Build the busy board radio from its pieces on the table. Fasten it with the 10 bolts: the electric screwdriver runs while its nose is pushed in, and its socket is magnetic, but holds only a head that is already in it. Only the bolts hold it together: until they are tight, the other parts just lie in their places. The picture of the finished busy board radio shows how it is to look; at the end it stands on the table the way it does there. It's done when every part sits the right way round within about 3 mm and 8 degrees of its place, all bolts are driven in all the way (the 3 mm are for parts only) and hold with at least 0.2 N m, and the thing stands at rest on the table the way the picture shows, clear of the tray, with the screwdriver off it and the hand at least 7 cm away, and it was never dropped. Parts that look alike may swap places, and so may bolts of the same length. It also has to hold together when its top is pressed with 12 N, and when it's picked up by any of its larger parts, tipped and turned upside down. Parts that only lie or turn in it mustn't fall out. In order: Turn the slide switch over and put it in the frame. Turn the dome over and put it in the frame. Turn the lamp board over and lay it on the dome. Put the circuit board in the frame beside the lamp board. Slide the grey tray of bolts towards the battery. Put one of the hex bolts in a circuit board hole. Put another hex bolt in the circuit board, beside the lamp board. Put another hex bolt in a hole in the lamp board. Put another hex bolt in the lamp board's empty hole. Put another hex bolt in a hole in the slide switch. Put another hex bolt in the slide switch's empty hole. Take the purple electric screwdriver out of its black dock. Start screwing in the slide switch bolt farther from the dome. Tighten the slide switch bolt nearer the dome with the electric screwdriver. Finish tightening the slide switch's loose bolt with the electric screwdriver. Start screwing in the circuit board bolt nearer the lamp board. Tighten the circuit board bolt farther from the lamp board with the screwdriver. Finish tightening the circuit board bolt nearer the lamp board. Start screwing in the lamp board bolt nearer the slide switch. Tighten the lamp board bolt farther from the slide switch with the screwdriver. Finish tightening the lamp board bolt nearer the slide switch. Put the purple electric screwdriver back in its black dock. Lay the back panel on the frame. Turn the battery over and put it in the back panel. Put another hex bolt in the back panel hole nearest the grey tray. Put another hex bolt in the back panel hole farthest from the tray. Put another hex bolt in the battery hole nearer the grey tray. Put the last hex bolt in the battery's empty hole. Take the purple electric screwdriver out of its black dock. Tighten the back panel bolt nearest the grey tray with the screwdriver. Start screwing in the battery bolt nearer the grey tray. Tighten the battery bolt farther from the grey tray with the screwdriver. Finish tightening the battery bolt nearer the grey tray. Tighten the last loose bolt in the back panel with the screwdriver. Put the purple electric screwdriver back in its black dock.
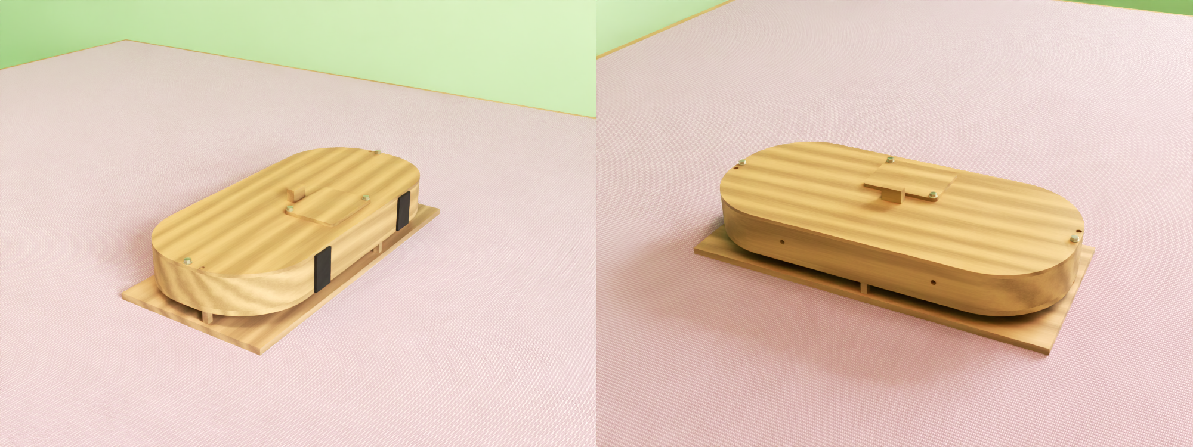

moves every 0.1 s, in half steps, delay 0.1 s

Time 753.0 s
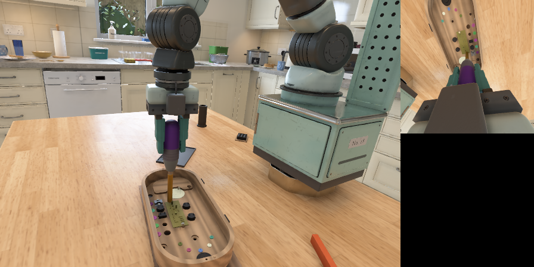C520 R488552366500600500404500471035e522427400

R500506500
hold
R500508500
hold
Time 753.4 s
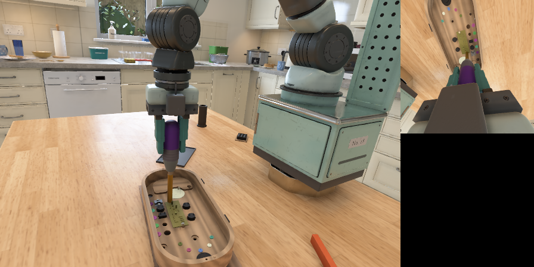C520 R488552366501600500404501471035e522427400

hold
hold
hold
hold
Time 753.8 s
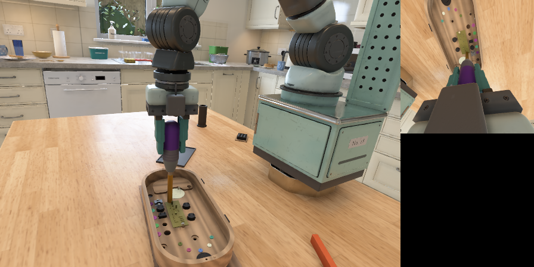C520 R488552366501600500404501471035e521427400

hold
R500508500
hold
hold
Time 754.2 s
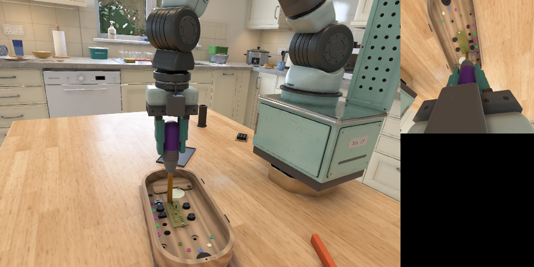C520 R488552366501600500404501471035e521427400

hold
hold
hold
R501508502
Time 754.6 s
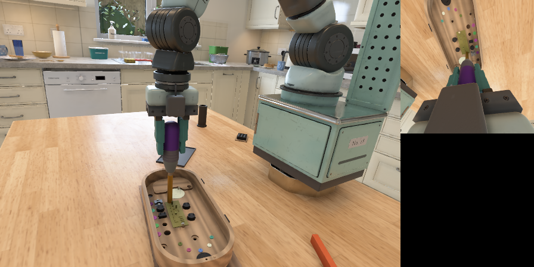C520 R488552366501600500404501471035e521427400

hold
hold
hold
hold
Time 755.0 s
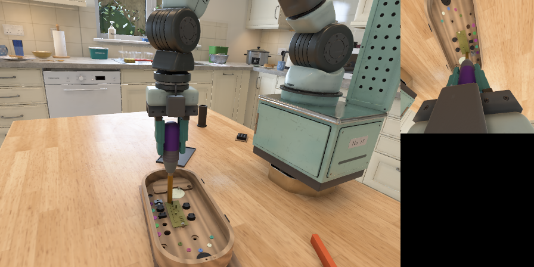C520 R488552366501600500404501471035e521427400

R500506500501502502500
R500508500
hold
hold
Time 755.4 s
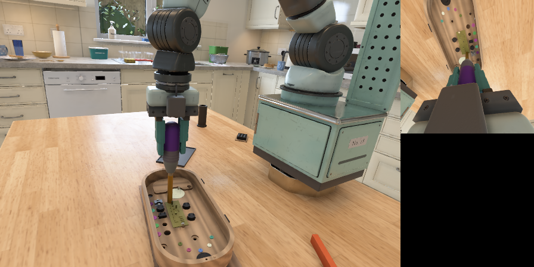C520 R488553366500600500404500472035e521427399

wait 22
R498504501500500500500
R496502499501500497500
R493504498502500495500
R488504496503500490500
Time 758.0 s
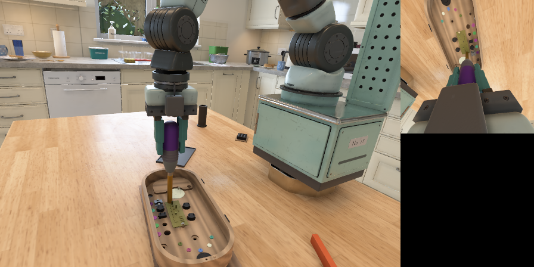C520 R488552366502600501404502472035e521427400

R481504494505500485500
R476504492506500481500
R472508493506500476500
R469508492506500475500
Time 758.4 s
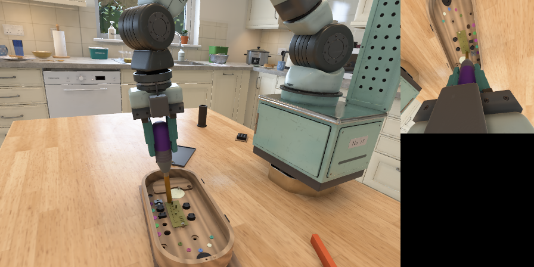C520 R483552365515599505405516472035e515433400

R469508492508500474500
R469508492508500474500
R471506491506500476500
R474504492505500479500
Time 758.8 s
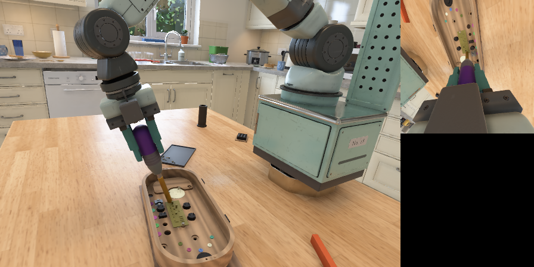C520 R477553363534593510410536473035e505445399

R481502494503500484500
R489502498503500490500
R495498498502500495500
R497494497
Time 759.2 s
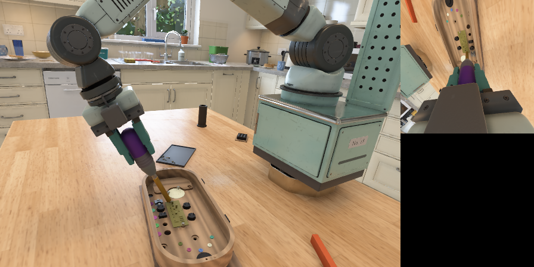C520 R474554362543589513414545474035e500454397

R496490499
R495486498
R495486498
hold
